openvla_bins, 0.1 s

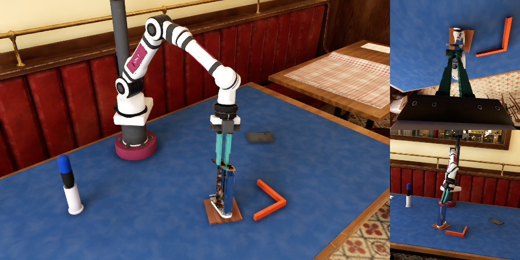R 83 92 1013, -4 96 27, 99 -1 17, 13. Camera 804, 0 -85 -52

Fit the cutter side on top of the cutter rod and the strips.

127 128 128 130 129 127 0
